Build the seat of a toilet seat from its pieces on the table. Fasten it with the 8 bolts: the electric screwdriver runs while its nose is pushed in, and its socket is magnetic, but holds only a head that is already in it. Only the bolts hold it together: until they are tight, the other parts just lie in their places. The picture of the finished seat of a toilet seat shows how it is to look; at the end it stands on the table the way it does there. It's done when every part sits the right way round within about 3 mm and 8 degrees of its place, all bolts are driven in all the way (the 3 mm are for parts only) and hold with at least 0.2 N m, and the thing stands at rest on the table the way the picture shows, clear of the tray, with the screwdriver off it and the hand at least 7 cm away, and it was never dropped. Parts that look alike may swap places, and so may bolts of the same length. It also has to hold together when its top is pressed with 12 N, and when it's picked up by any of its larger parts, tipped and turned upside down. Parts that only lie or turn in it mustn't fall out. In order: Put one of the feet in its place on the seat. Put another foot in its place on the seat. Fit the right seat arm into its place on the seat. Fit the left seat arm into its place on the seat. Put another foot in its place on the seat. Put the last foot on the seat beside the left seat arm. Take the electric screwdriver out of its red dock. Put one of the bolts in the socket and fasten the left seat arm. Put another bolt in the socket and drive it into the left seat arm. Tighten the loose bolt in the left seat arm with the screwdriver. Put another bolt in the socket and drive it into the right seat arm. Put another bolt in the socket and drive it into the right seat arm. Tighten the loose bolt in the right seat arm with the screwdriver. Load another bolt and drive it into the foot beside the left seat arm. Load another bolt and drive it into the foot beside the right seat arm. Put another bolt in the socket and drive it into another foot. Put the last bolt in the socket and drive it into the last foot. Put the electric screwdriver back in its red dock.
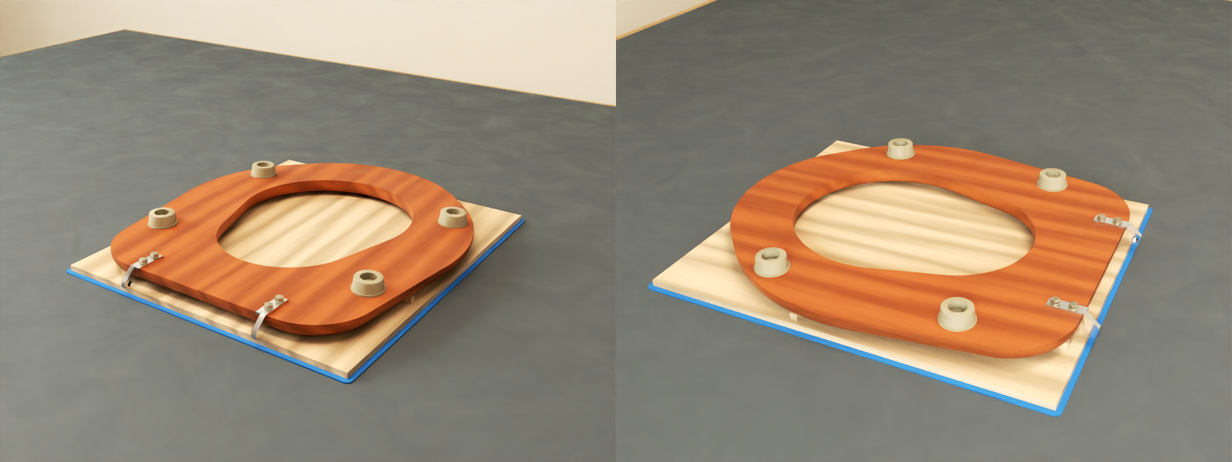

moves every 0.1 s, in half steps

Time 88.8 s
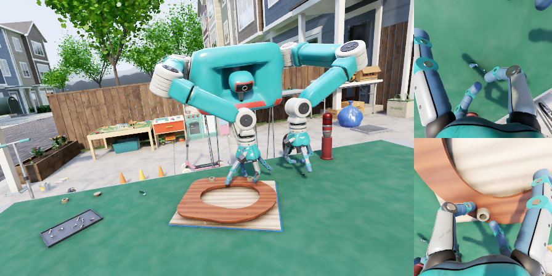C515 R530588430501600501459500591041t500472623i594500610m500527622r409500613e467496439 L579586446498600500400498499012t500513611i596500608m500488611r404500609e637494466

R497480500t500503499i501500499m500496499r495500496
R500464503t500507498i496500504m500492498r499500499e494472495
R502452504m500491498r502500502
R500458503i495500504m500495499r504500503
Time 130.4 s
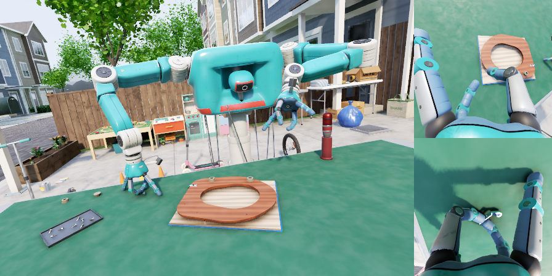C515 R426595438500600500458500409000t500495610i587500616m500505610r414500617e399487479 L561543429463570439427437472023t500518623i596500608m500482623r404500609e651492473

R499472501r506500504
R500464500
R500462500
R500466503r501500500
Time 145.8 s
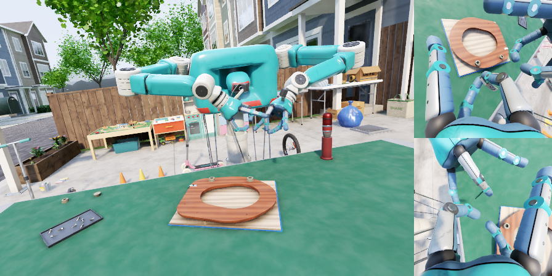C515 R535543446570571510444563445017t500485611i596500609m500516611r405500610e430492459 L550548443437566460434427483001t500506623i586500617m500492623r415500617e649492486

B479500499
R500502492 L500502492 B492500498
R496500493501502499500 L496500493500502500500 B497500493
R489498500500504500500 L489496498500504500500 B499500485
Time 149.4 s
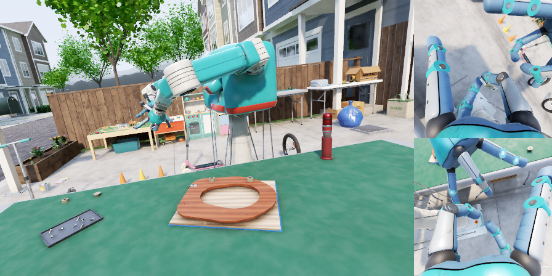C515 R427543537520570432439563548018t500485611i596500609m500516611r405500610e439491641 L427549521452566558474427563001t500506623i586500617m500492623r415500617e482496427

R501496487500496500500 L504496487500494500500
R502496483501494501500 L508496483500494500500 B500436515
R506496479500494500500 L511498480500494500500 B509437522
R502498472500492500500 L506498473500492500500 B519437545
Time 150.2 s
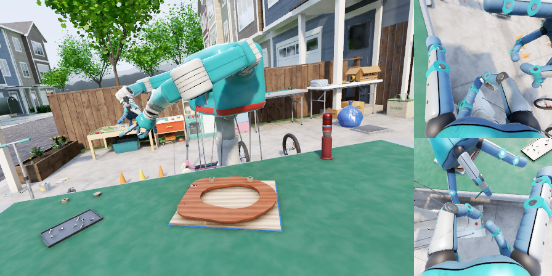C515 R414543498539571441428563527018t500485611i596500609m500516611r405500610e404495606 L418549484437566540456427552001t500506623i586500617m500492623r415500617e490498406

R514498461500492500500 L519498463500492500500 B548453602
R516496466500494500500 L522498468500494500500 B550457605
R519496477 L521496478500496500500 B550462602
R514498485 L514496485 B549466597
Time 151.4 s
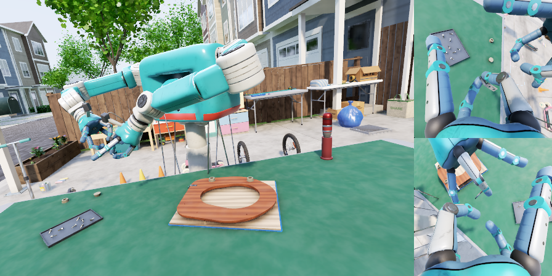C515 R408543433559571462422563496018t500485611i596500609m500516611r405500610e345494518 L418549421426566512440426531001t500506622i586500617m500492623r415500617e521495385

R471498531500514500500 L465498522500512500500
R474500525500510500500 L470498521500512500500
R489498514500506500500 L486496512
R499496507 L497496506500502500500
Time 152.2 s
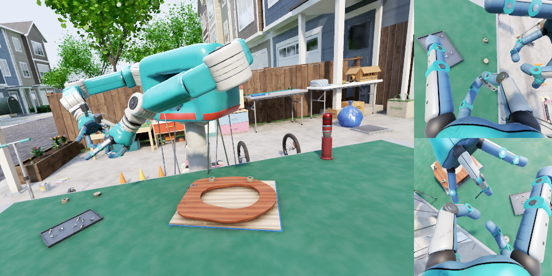C515 R404543438556571457422563502018t500485611i596500609m500516611r405500610e343492525 L413549425427566517441427534001t500506622i586500617m500492623r415500617e514493386

hold
hold
hold
Lm500506497
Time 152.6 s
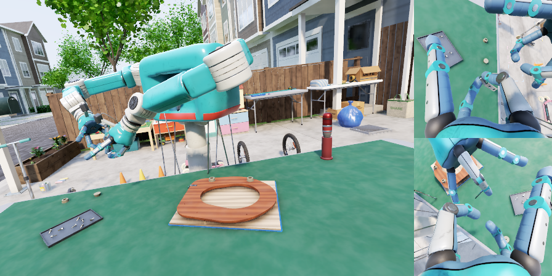C515 R403543438556571457422563502018t500485611i596500609m500516611r405500610e343492525 L413549425427566517441427534001t500506622i587500616m500492623r415500617e514493386

R500498503t500499500m500501500 L503498500499502499500
R494504503504502504500 L513500495493506496500
R489512503510506507500t500498500m500502500 L525506491484512491500
R483520506516508509500 L546514486477522484500
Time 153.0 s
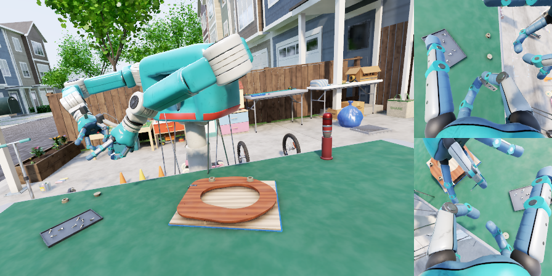C515 R402546438553575460420560507020t500483611i596500609m500517611r405500610e343491524 L417551423432571516441433545001t500506622i587500616m500492623r415500617e514490385

R476530508520510514500t500497500m500503500 L562520478470532477500
R468542508525514518500t500498500m500502500 L576530472465540470500
R466548510528516520500t500497500m500503500 L582536468462544467500e494426503
R468550508526516522500 L582536465465548467500
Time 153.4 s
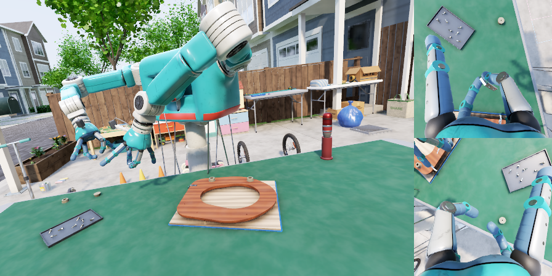C515 R394557440538588471415546526026t500480611i596500609m500519611r405500610e344489520 L434559416454588512448462577001t500506622i587500616m500492623r415500617e515475385

R471552508526516522500t500497500m500503500 L582538465469550466500
R471554508525518523500 L582542465473552464500
R470554505523518525500t500497500m500503500 L580548465478554463500
R473556505523518525500 L574554468480556462500
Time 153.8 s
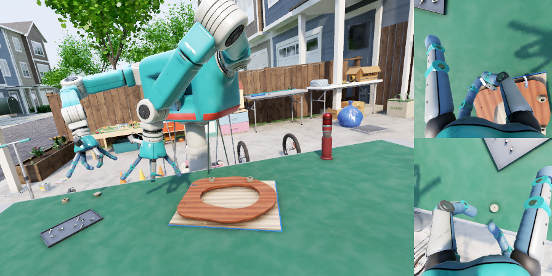C515 R387570442519597484414524545031t500477611i596500609m500522611r405500610e347490512 L452570408483598506477490597001t500506622i587500616m500492623r415500617e512469386

R476558505522518523500t500498500m500503500 L569560474485554464500
R482556505519518521500 L557560480489548465500
R487550505515514519500 L545556484492542471500
R493542504512510517500 L531548491495530479500e468530508
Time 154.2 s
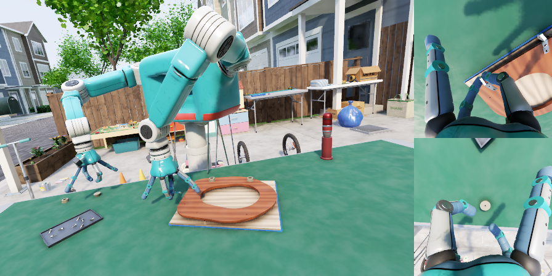C515 R382582443503600497418504557035t500476611i596500609m500524611r405500610e352494504 L464583403508600500510499599001t500506622i587500616m500492623r415500617e506475387

R497530503507506510500e519510477 L518538495498518487500
R500518503503504506500 L508522497
R501508501 L503510500499504499500
hold
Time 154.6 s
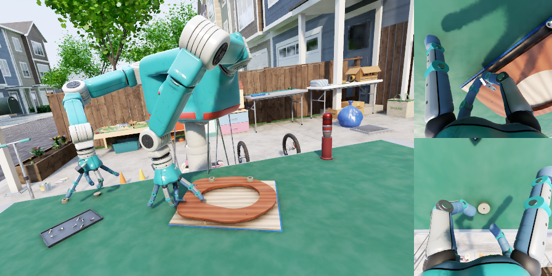C515 R382587443499600500419500559035t500476611i596500609m500525611r405500610e355496500 L466588402513599499516499599001t500506622i587500616m500492623r415500617e502479388

hold
hold
hold
L501498501
hold
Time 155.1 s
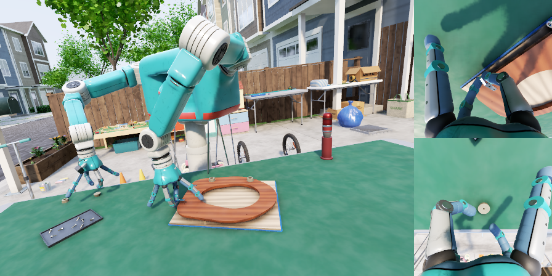C515 R382586443499600499419500559035t500476611i596500609m500525611r405500610e355496500 L466588402513599499516499599001t500506622i587500616m500492623r415500617e502479388

hold
hold
hold
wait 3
L501498501
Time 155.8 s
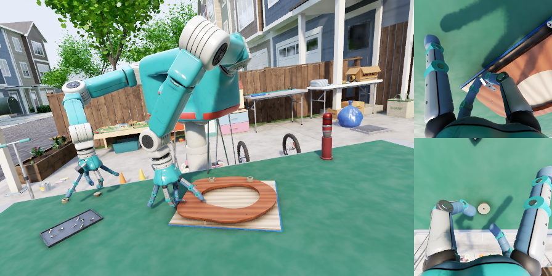C515 R382586443499600499419500559035t500476611i596500609m500525611r405500610e355496500 L466589402513599499516499599001t500506622i588500616m500492623r415500617e502479388

L501500501500502500500
L501506501500504500500
L504510501500504497500
L504510501500504497500
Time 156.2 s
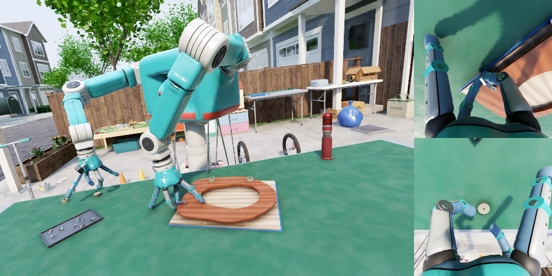C515 R382587443499600499419500559035t500476611i596500609m500525611r405500610e355496500 L467591402514599499519499598001t500506622i588500616m500492623r415500617e502480389

L501506501
L501502501
L501502501
hold
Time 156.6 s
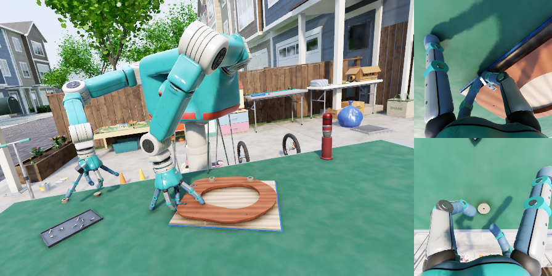C515 R382586443499600499419500559035t500476611i596500609m500525611r405500610e355496500 L467592402514599498520499598000t500506622i588500616m500493622r415500617e501481389

Lm500505498
hold
hold
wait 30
Lt500496498
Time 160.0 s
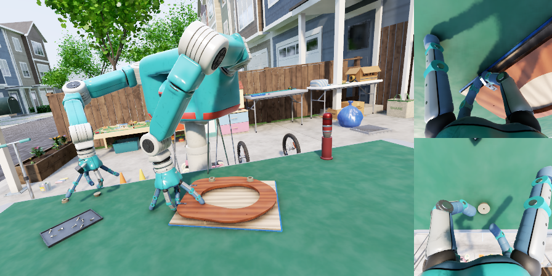C515 R382587443499600499419500559035t500476611i596500609m500525611r405500610e355496500 L467592402514599498520499598000t500506622i588500616m500493623r415500617e501481389

hold
hold
hold
hold
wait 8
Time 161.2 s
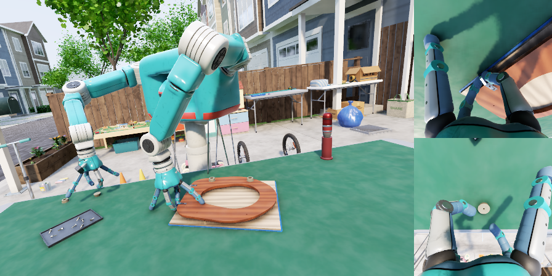C515 R382587443499600499419500559035t500476611i596500609m500525611r405500610e355496500 L467592402514599498520499598000t500506622i588500616m500493623r415500617e501481389

hold
hold
Lm500504499
hold
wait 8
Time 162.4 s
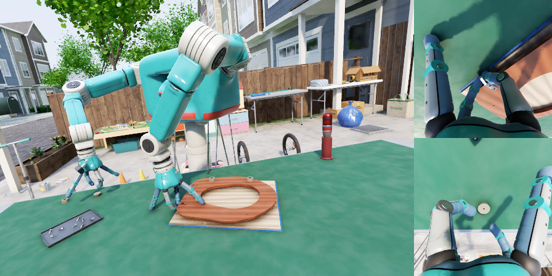C515 R382587443499600499419500559035t500476611i596500609m500525611r405500610e355496500 L467591402514599498520499598000t500506623i588500616m500493623r415500617e501481389

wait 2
Lt500496498m500503499
R500504500 Lt500499499i501500500m500501499
R500514500 Lt500501500m500499500
R499526501 Lt500502500m500498500
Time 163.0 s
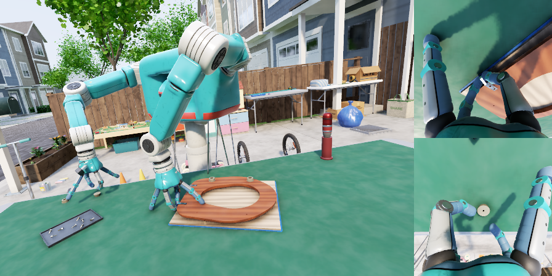C515 R382589443499600499419500559035t500476611i596500609m500525611r405500610e356498500 L467592402514599498520499598001t500507622i588500615m500492622r415500617e501481389

R499532501 Lt500501500m500499500
R500530503 L501498501t500502500i499500501m500498500
R500522503 L501492501t500507501i500500501m500493501r499500499
R500512503 L503478503t500509501i504500497m500492501r494500496
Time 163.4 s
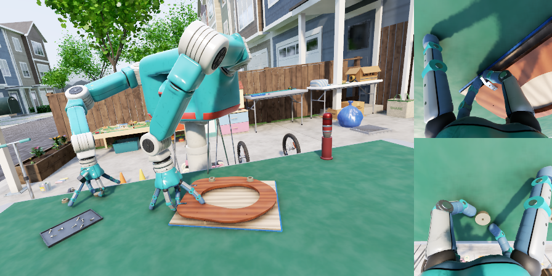C515 R382596444499600500419500559035t500476611i596500609m500525611r405500610e357502500 L467591402514599498520499598009t500511623i588500615m500489622r415500617e501481389

R501504501 L500462503t500506501i506500495m500494501r492500494
L500454503t500502500i504500497r492500495
L500456503i503500497m500499500r494500495
L500468500i503500497r496500497
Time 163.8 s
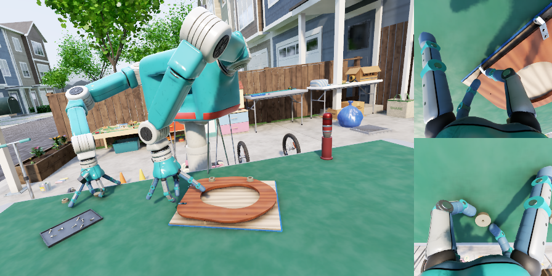C515 R382596444499600499419500559035t500476611i596500609m500525611r405500610e357503500 L467582403514599498520499598017t500515623i591500613m500485623r406500610e503474388

L500480500i503500497m500501500r497500498
Li503500498
hold
Rt500504500m500496500 L501496501i503500497
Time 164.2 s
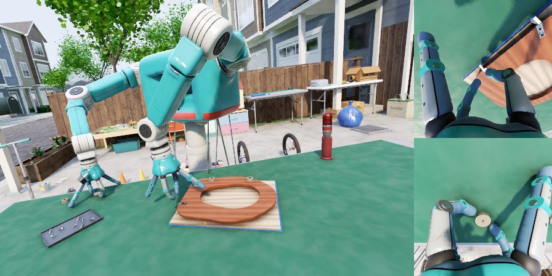C515 R382596444499600499419500559035t500476611i596500609m500525611r405500610e357503500 L467581402514599498520499598016t500515623i592500612m500486623r405500609e504473388

Rt500506500m500495500 Li504500496r499500499
Rm500495500
Rt500504500m500495500
Rt500503500m500495500
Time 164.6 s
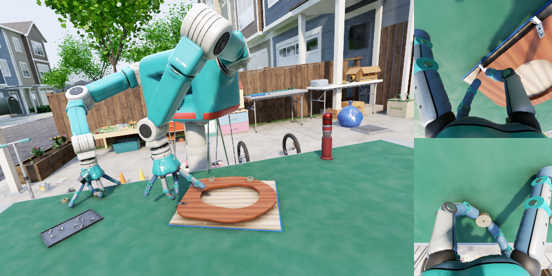C515 R382596444499600499419500559024t500482611i596500609m500519611r405500610e357503500 L467581402514599498520499598016t500515623i596500609m500486623r405500610e504473388

Rt500503500m500495500
Rt500499500m500498499
Rt500501498i498500501m500495496r501500500
Ri496500503r503500502
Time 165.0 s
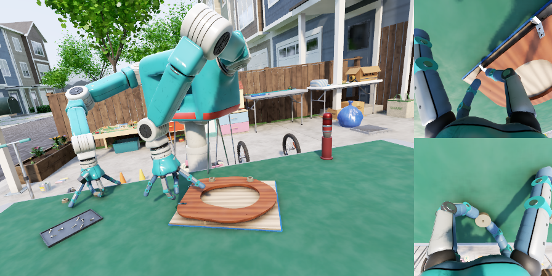C515 R382596444499600499419500559022t500482611i596500609m500517611r406500610e357503500 L467581402514599498520499598016t500515623i596500608m500486623r405500610e504473388

Rt500504498i495500504m500495498r504500503
Ri495500504m500497499r502500502
Ri495500504r501500501
R500498500500500500500i495500504r501500501
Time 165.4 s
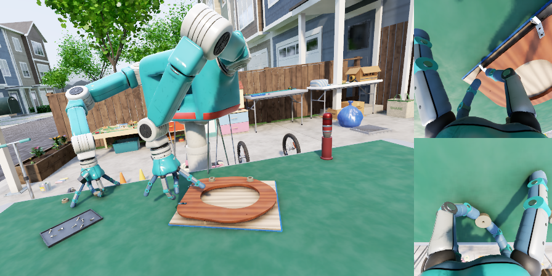C515 R382596444500600500419500559020t500483611i590500613m500517611r409500614e357503500 L467581402514599498520499598016t500515623i596500608m500486623r405500610e504473388

Ri494500504
Rt500502499
R502496504i496500503
R502494504i495500503
R501488501r502500501
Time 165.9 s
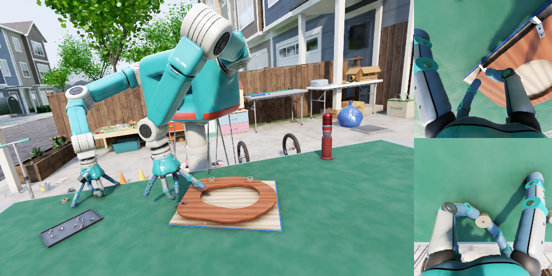C515 R382596444499600499419500559020t500483611i588500615m500517611r410500614e357502500 L467581402514599498520499598016t500515623i596500608m500486623r405500610e504473388

R501482501i497500502
R501470501i497500502
R500460500r503500502
R500460500r504500503
